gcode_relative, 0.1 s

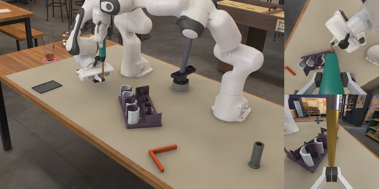R 430 -210 119, 17 96 -22, 99 -17 1, 2. L 433 -201 326, 0 0 -100, -77 -64 0, 36. Camera 1479 1068 888, -65 -61 -46, -70 72 4

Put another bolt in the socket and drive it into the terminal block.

T1 G91 G1 X0.0 Y0.0 Z0.0 A0.0 B0.0 C0.0 S0.3
T2 G91 G1 X0.0 Y0.0 Z0.0 A0.0 B0.0 C0.0 S26.2
